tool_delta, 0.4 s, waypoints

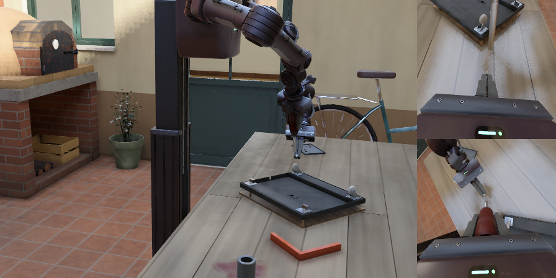R 309 396 1706, 14 87 47, 69 25 -68, 35. L 351 550 1825, -20 74 -64, -95 2 32, 2. Base. Camera 1367, 0 26 97, 100 -1 0

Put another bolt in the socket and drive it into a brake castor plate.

R501500506501501500465 L516503512503507496498 B500500500
